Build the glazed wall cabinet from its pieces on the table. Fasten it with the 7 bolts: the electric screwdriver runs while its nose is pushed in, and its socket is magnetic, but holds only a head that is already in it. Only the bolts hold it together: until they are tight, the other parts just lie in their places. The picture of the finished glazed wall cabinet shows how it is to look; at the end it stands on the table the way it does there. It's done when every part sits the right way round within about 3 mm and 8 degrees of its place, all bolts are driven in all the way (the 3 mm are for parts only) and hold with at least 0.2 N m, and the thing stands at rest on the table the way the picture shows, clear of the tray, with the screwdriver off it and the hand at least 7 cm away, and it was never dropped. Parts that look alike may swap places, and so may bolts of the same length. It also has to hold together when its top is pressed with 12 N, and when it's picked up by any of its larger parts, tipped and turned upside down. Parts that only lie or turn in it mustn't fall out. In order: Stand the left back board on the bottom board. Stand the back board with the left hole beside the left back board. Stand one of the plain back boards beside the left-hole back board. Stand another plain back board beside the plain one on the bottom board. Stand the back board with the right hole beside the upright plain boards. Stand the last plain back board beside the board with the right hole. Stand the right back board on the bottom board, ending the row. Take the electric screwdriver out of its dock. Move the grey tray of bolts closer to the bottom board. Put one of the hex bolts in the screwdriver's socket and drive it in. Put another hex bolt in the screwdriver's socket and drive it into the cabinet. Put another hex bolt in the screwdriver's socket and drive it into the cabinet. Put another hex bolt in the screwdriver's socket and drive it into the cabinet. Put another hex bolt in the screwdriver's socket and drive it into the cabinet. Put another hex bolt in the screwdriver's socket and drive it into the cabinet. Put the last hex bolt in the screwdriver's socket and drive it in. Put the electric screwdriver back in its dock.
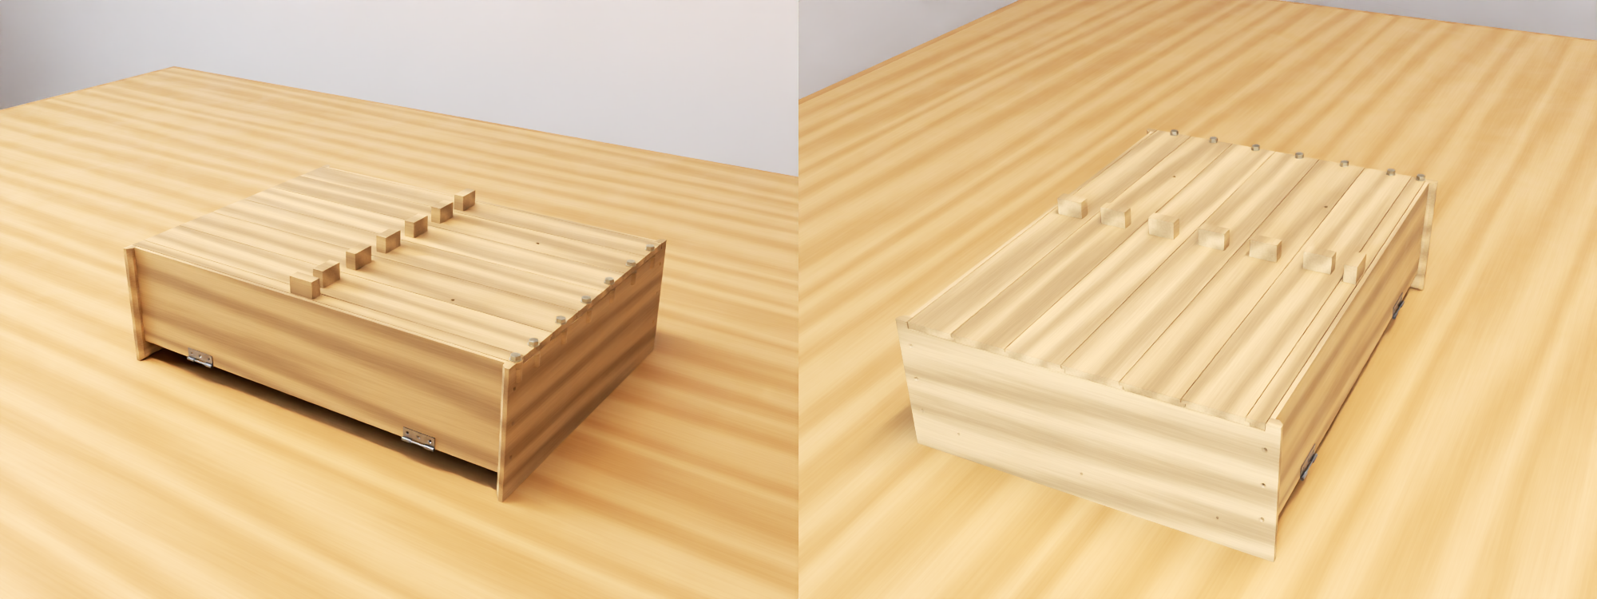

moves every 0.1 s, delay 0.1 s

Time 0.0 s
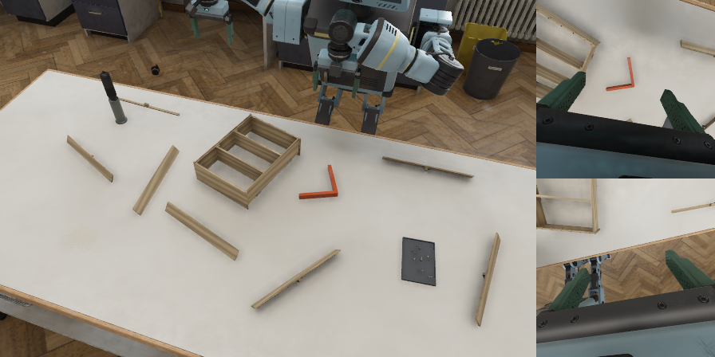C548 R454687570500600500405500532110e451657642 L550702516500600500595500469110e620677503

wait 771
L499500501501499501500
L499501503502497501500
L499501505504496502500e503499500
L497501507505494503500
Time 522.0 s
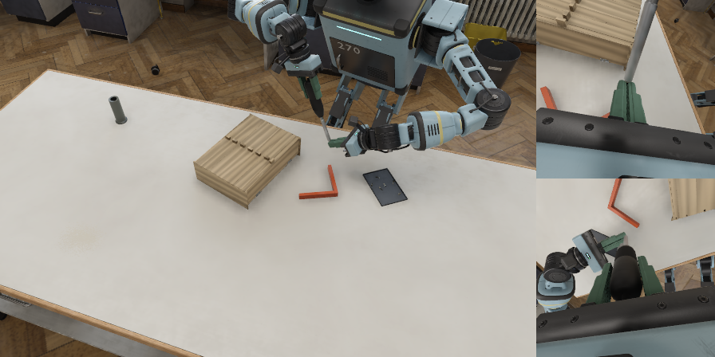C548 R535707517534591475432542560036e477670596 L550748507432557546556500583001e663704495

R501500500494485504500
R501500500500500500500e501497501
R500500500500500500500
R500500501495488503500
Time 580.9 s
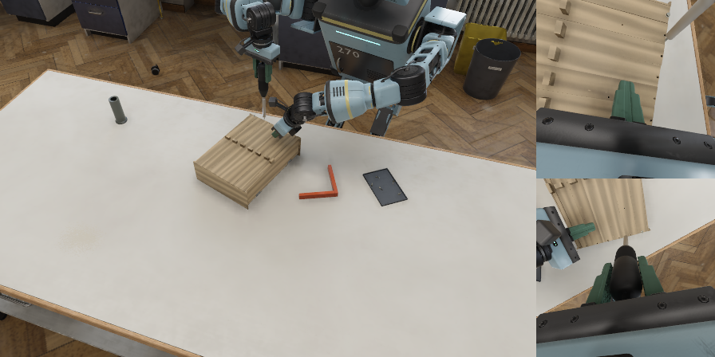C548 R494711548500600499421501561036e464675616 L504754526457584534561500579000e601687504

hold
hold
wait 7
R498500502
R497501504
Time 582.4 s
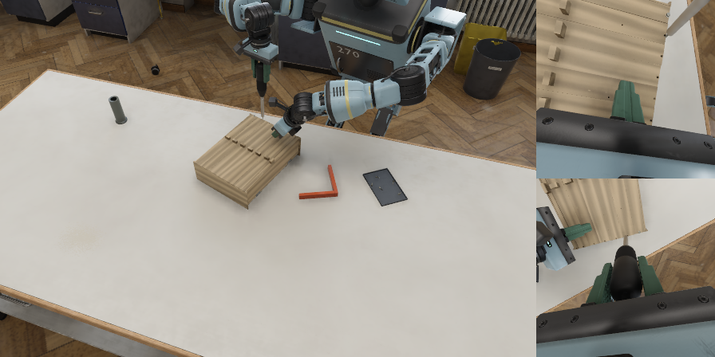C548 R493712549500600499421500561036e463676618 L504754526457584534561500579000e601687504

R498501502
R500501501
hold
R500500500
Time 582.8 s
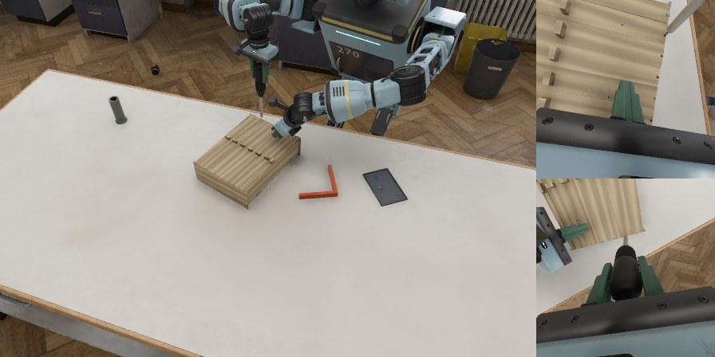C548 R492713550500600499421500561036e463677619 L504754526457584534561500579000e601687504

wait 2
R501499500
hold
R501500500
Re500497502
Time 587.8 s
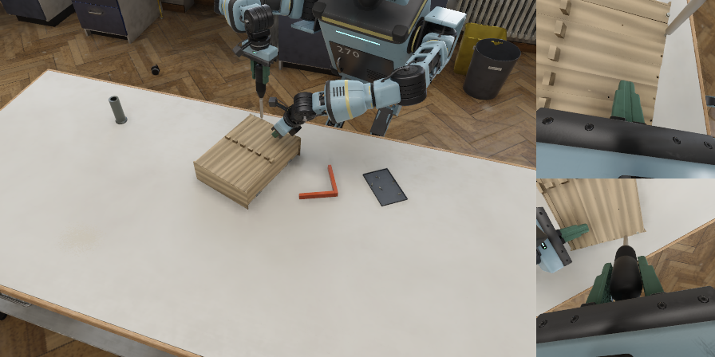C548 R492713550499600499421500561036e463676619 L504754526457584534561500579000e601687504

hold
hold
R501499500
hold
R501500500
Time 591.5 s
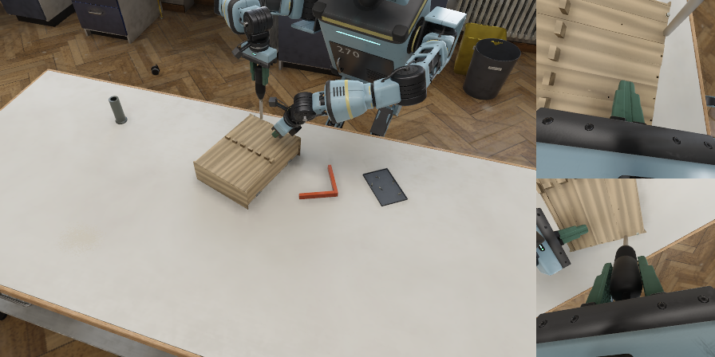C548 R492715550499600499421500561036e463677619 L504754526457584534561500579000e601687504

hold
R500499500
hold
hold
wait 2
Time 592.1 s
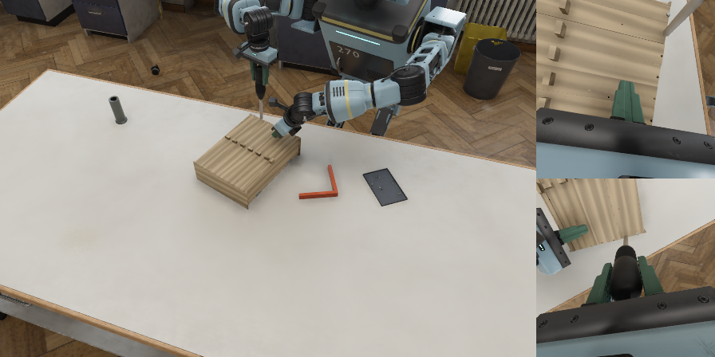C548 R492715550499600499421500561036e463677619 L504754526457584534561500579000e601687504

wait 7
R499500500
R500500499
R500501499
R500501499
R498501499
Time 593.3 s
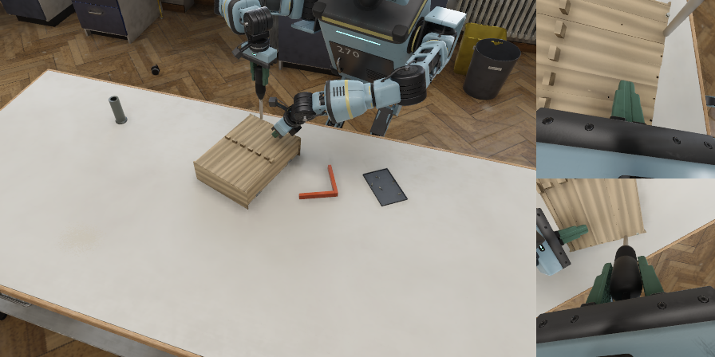C548 R492715550499600500421500561036e463677619 L504754526457584534561500579000e601687504

R499501500
R500501501
hold
hold
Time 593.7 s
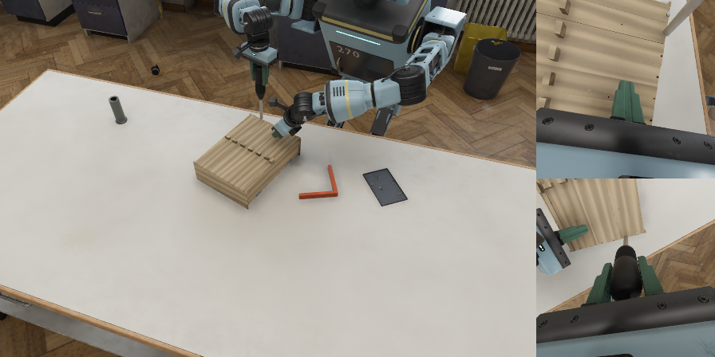C548 R492715550499600499421500561036e463678619 L504754526457584534561500579000e601687504

R500501500
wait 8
R500502500
R500503500
R500503500
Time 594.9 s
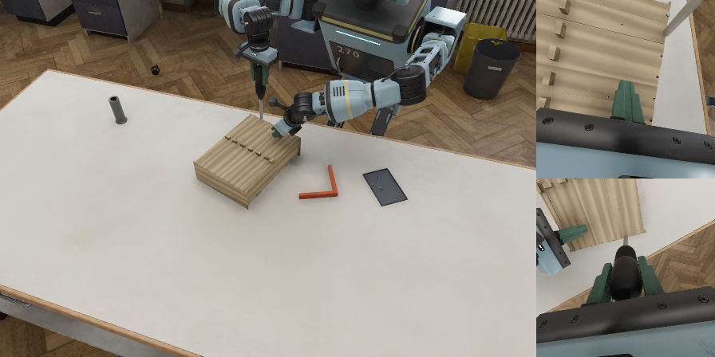C548 R492715550499600499421500561036e463678619 L504754526457584534561500579000e601687504

R500503500
R500504500
hold
hold
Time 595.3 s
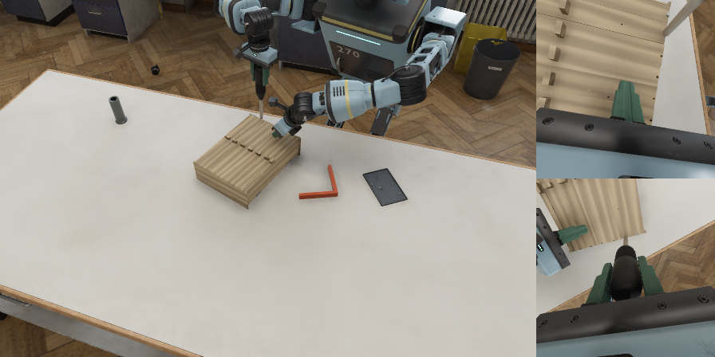C548 R492716550499600499421500561036e463678619 L504754526457584534561500579000e601687504

hold
R500504499
hold
hold
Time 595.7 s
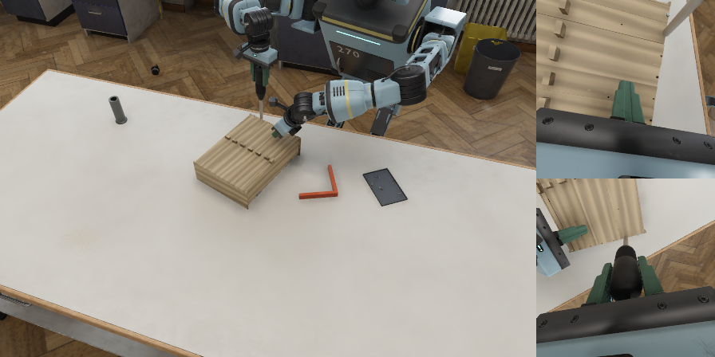C548 R492716550499600499421500561036e463678619 L504754526457584534561500579000e601687504

hold
hold
R499504500
hold
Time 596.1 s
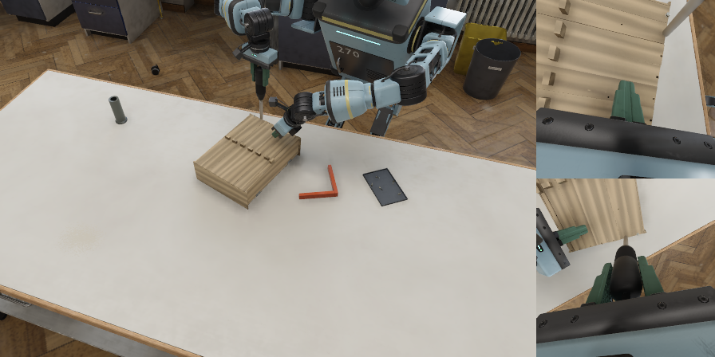C548 R492716550499600499421499561036e463678619 L504754526457584534561500579000e601687504

hold
hold
hold
hold
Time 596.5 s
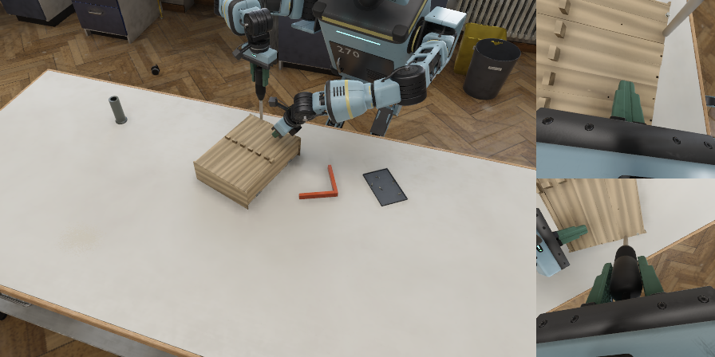C548 R492716550499600499421500561036e463678619 L504754526457584534561500579000e601687504

R500504500
hold
hold
hold
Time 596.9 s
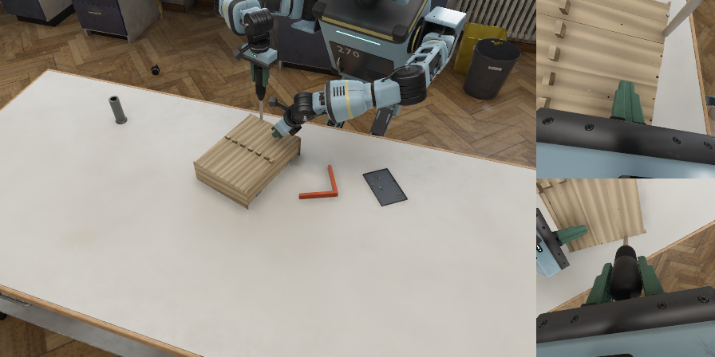C548 R492716550499600499421500561036e463678619 L504754526457584534561500579000e601687504

hold
R500504499
hold
hold
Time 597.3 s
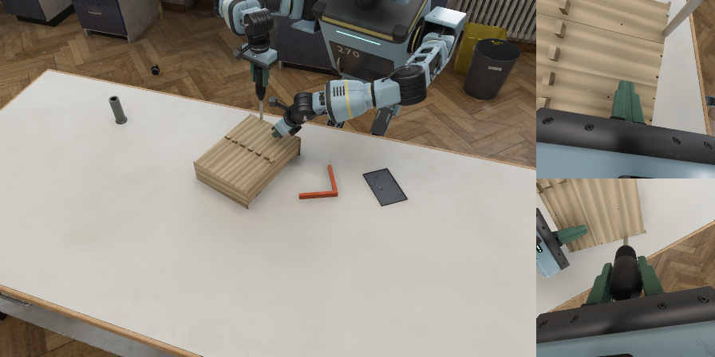C548 R492716550499600499421500561036e463678619 L504754526457584534561500579000e601687504

hold
hold
R500504500
hold
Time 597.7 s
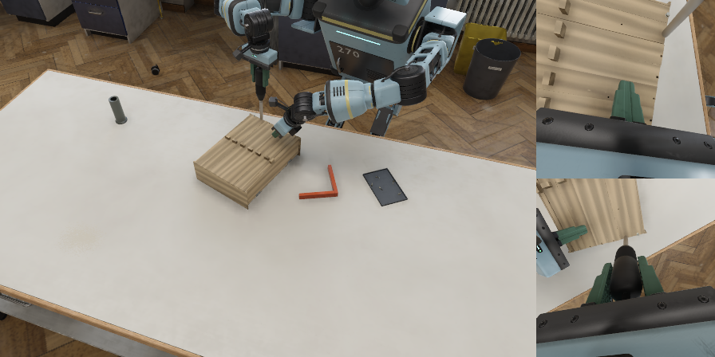C548 R492716550499600499421500561036e463678619 L504754526457584534561500579000e601687504

hold
hold
hold
hold
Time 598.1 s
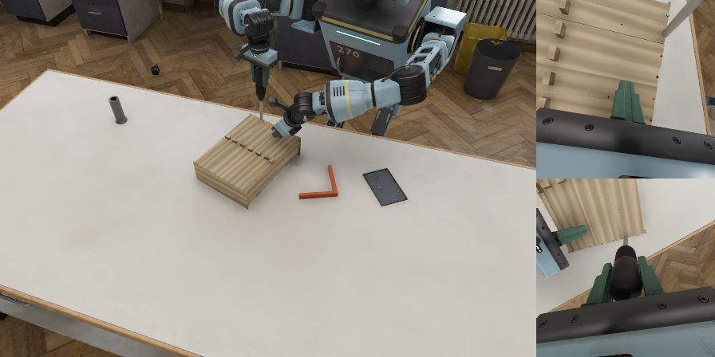C548 R492717550499600499421500561036e463678619 L504754526457584534561500579000e601687504

R499504500
hold
hold
R500504499
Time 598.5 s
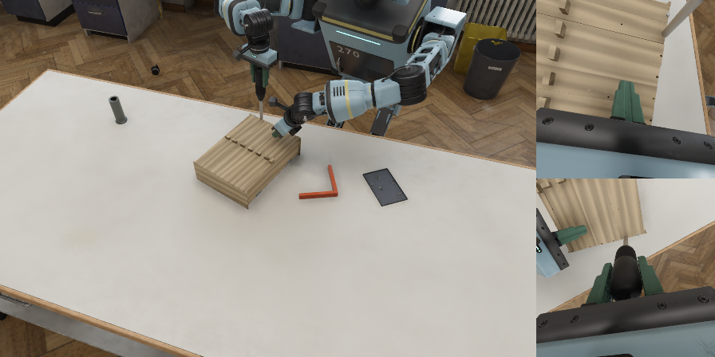C548 R492717550499600499421500561036e462679619 L504754526457584534561500579000e601687504

hold
hold
hold
hold
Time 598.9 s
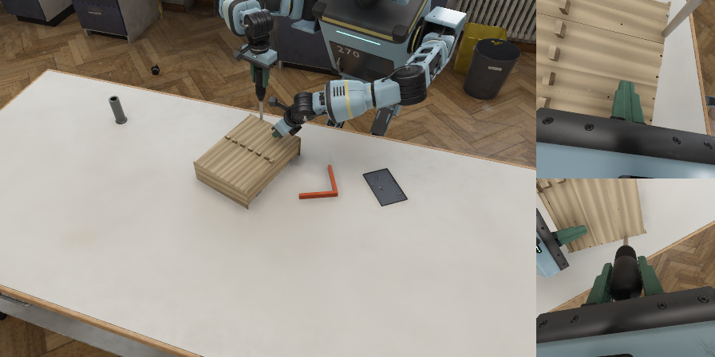C548 R492717550499600499421500561036e463679619 L504754526457584534561500579000e601687504

R500504500
hold
hold
hold
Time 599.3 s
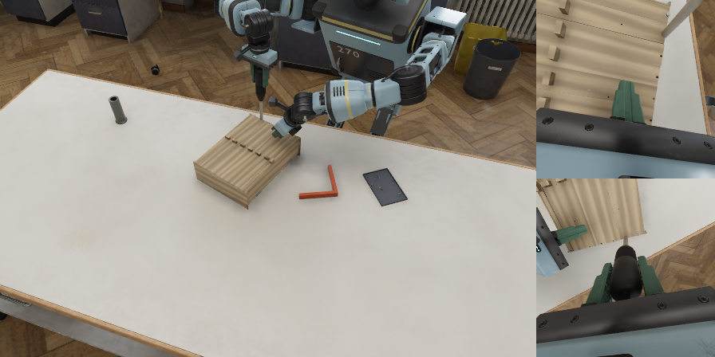C548 R492717550499600499420500561036e463679619 L504754526457584534561500579000e601687504

hold
hold
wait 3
Re502571476
hold
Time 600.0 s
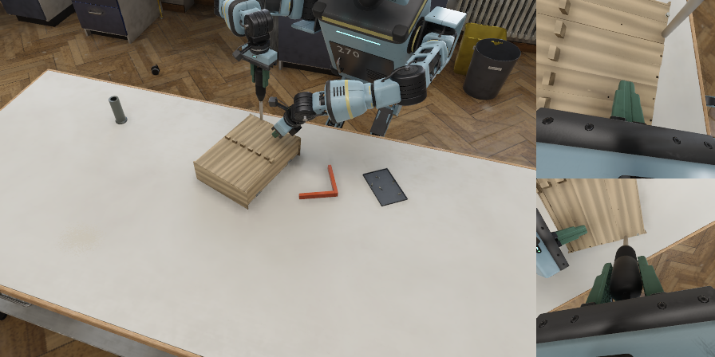C548 R492717550499600499421500561036e463679619 L504754526457584534561500579000e601687504

hold
hold
R499502500
R500503500
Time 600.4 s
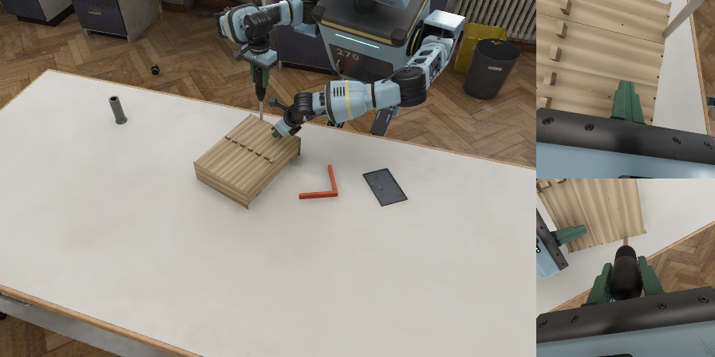C548 R492717550499600499421500561036e463696613 L504754526457584533561500579000e602688504

hold
hold
hold
hold
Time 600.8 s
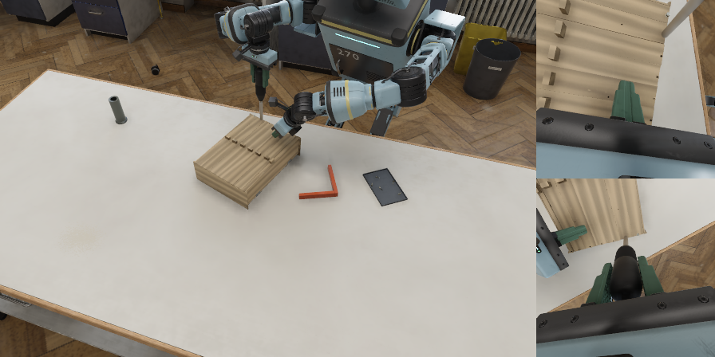C548 R492717550499600499421500561036e463696613 L504754526457584534561500579000e602688504

hold
R500504499
hold
hold
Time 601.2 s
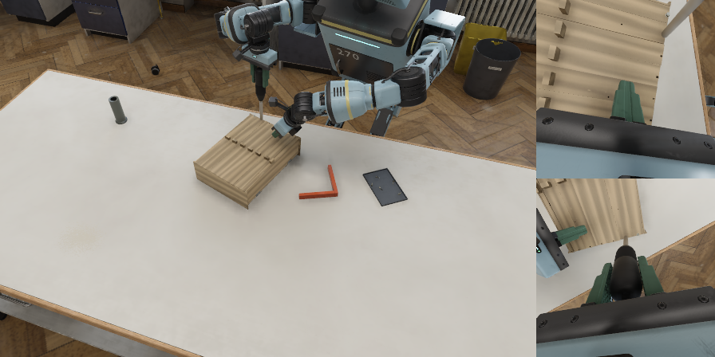C548 R492717550499600499421500561036e463696613 L504754526457584534561500579000e602688504

hold
hold
hold
hold
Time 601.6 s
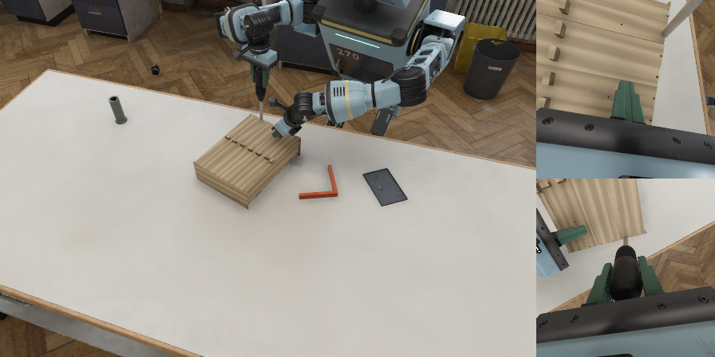C548 R492717550499600499421500561036e463696613 L504754526457584534561500579000e602688504

hold
hold
hold
hold
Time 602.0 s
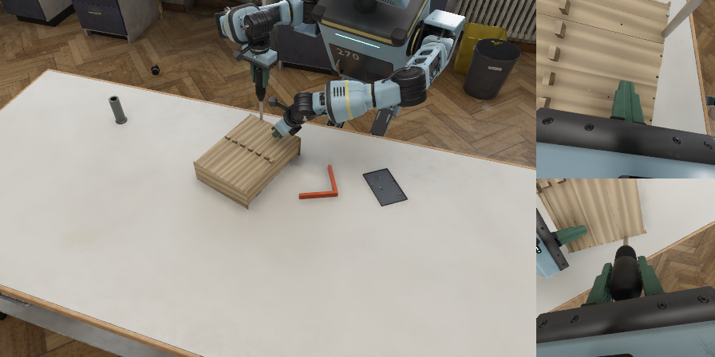C548 R492717550499600499421500561036e463696613 L504754526457584534561500579000e602688504

hold
hold
hold
hold
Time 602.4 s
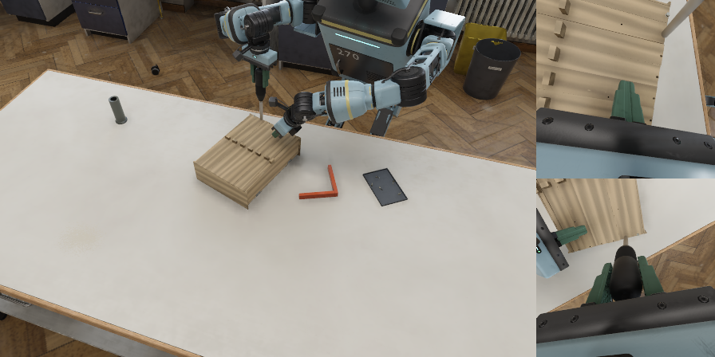C548 R492717550499600499421500561036e463696613 L504754526457584534561500579000e602688504

hold
hold
hold
hold
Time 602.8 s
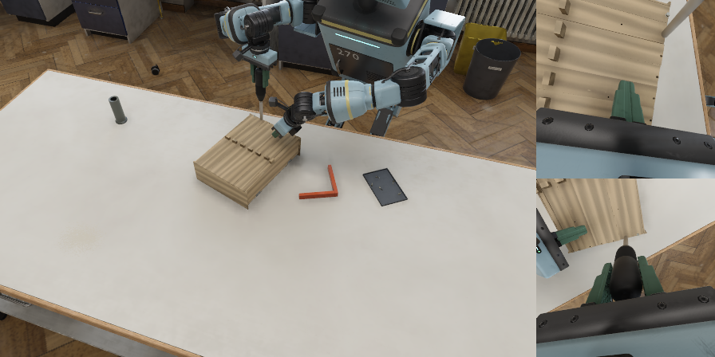C548 R492717550499600499421500561036e463696613 L504754526457584534561500579000e602688504

hold
hold
hold
hold
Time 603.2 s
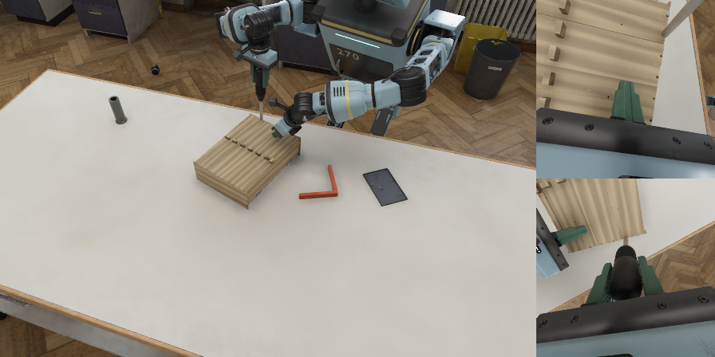C548 R492717550499600499421500561036e463696613 L504754526457584534561500579000e602688504

hold
hold
hold
R500503500 L500502500
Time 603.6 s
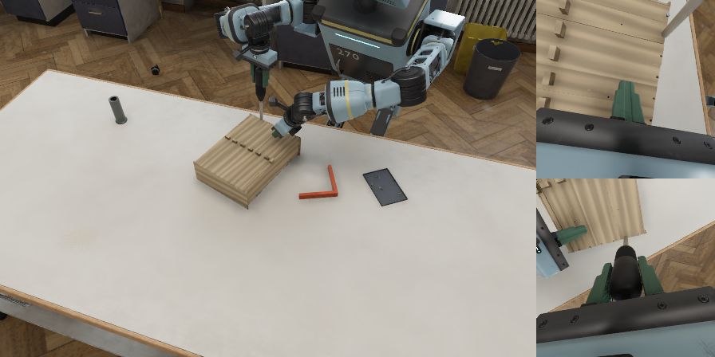C548 R492717550499600499421500561036e463696613 L504754526457584534561500579000e602688504

R500502500e498496504 L500505500
R500501500 L500506500
R500500500e499493504 L500504500
R500499500 L499503500
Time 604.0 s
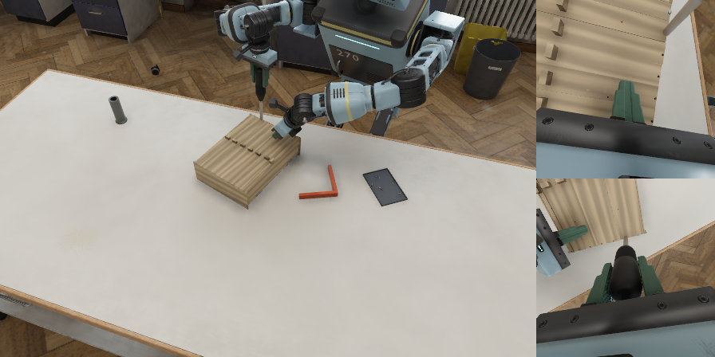C548 R492717550499600499421500562036e463695613 L504756526457584534561500579000e602690504

R500498500e499492504 L499504500
R500496500e499490503
R499494499 Le499501500
R500491499e501489502
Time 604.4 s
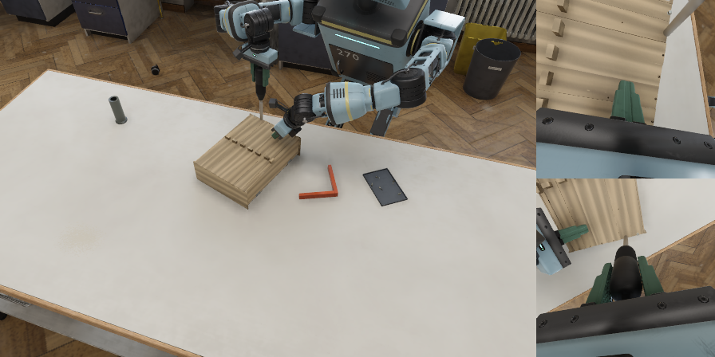C548 R492716550499600499421500561036e462691615 L504756526457584534561500579000e602690504

R500488500 Le499499501
R500490500e501488502 L500502501
R500489500 L501499501e501500499
R499483499e502482503 L500493500
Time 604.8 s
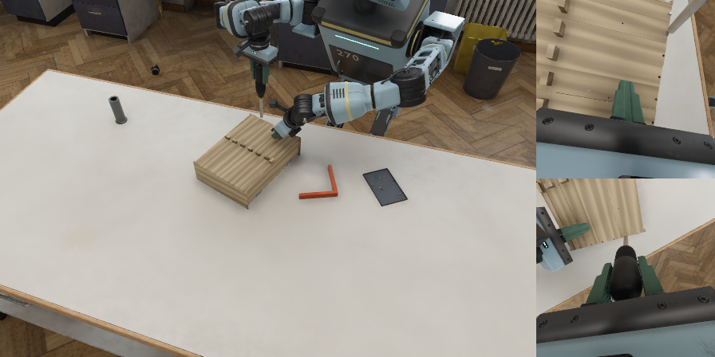C548 R492713550499600500421499561036e463687615 L504756526457584534561500579000e601689504

R501488500e502483503 L502488500500500499514
R506480495498498499500e504477502 L509477495498500499506
R514482491498495496500e507478498 L522478489497501498503
R523482482495491494500e509477494 L535480482495503497500
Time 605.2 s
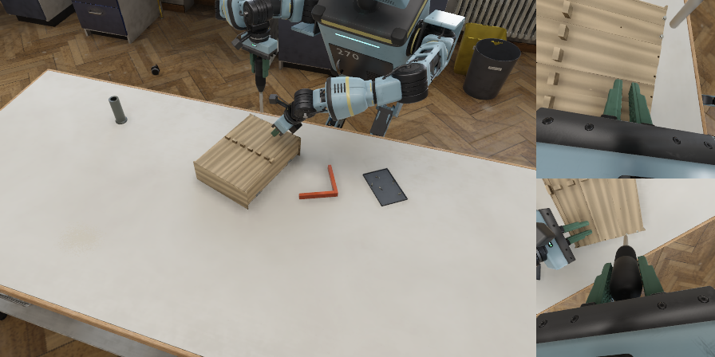C548 R493706549500600499420501560036e464679615 L505751525458585533561500579014e603684504

R530488475493488492500e510484489 L545487478494504495504
R532491472492487492500 L548492476493504494500
R532493472492486492500 L549497476494504493500
R535491471490485491500 L548498475493504494500
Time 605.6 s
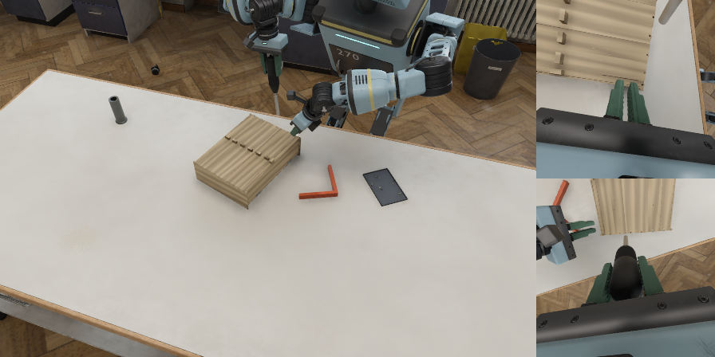C548 R504701539512599491412515546036e468673610 L523744516465590527565503576007e617676499

R537492470489485491500e510504479 L548503476493504494500
R533492474490487492500 L548505477494504493500
R527492479492490494500 L548506476494505493500
R519495485494493496500 L547510477494505493500
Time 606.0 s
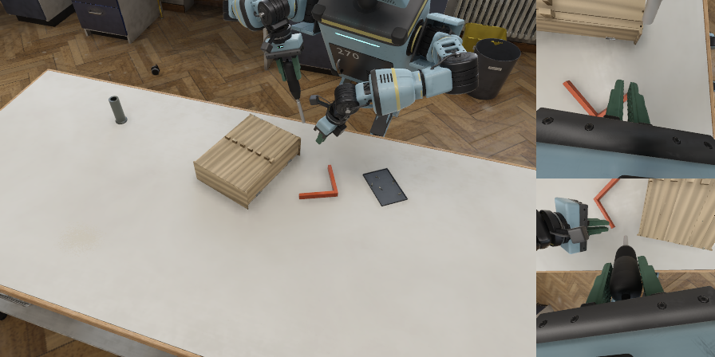C548 R520697527527594480408531523036e473675601 L544745505475595519570504572007e633672497

R514494489495495497500 L547510477494504494500
R509497494497496498500 L546511477494504494500e529499501
R506497497497497499500e501500499 L546513477494504493500
R504498498498499499500 L545517477494504493500e529513498
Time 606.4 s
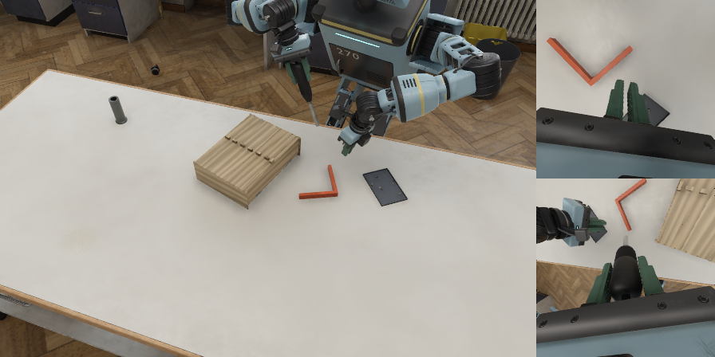C548 R526695522533591477408537512036e475676597 L565749495484598512575504566007e647672496

R502497499499499499500 L544520478495504494500
L544525479496504494500e529522499
R501499500 L540522480495504494500
L533520484496503495500
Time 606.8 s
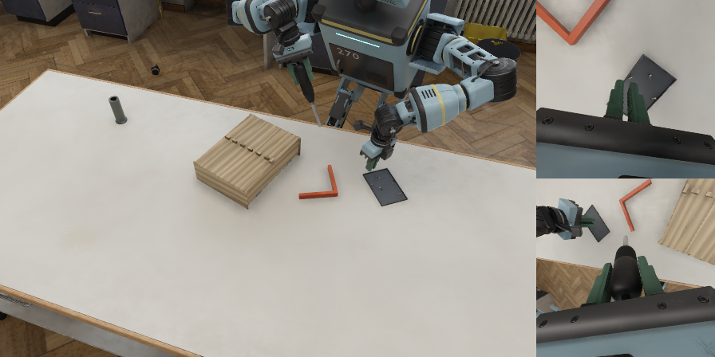C548 R527695521535591476408538510036e475676597 L584758485494600505579501561007e660679495

L524519489497502496500
L514518494498501497500
R499499500 L506515498
L501510499
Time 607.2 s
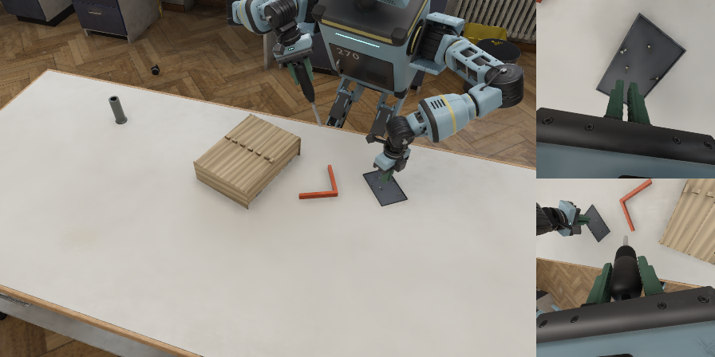C548 R528695521535591476408538510036e475676597 L596766480501600501581499558007e665683496

L500507500e501508499
L500504500
L500503500e503508500
Re500498501
